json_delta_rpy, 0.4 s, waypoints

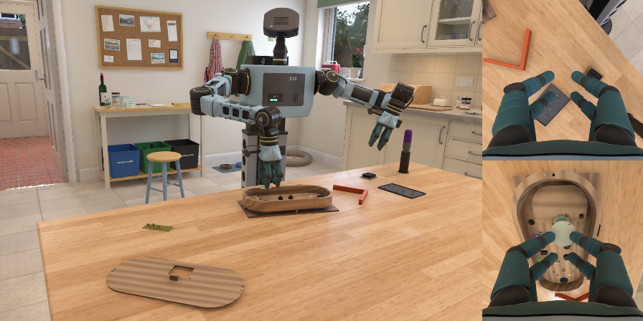R 546 -207 847, 0 8 -100, -100 6 0, 20, tips 19 -18 130, 19 18 130, -19 15 129, -19 -15 129. L 403 291 932, -17 -30 -94, -86 50 0, 24, tips 18 20 131, 19 -20 131, -19 -20 131, -19 20 131. Base. Camera 1670 -640 1228, -93 27 -25, 27 96 2

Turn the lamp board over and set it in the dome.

{"right": {"position": {"x": 2.1, "y": 0.4, "z": -30.8}, "rotation": {"roll": -0.1, "pitch": -0.1, "yaw": -0.1}, "grip": 0.15, "thumb": {"thumb_x": 0.0, "thumb_y": 1.3, "thumb_z": -0.3}, "index": {"index_x": 0.0, "index_y": -2.0, "index_z": -0.5}, "middle": {"middle_x": 0.0, "middle_y": 0.0, "middle_z": 0.5}, "ring": {"ring_x": 0.0, "ring_y": 0.0, "ring_z": 0.5}}, "left": {"position": {"x": 0.1, "y": 0.3, "z": -0.1}, "index": {"index_x": 0.0, "index_y": -0.7, "index_z": -0.1}, "middle": {"middle_x": 0.0, "middle_y": -0.1, "middle_z": 0.0}, "ring": {"ring_x": 0.0, "ring_y": 0.0, "ring_z": -0.2}}}
